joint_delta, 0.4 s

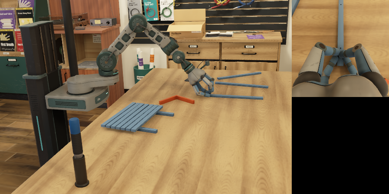R joints -29 13 36 104 11 0 147, 761 176 785, 66 0 -75, -53 -71 -47, 17, tips 0 -13 149, 5 0 145, 0 23 154, -23 0 154. Torso joints 471. Base. Camera 994 -1666 1400, -30 90 -32, 95 30 -5

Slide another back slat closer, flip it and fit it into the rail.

R428517428632560466590484t500508497i491500495m500469482r531500482 B500500500
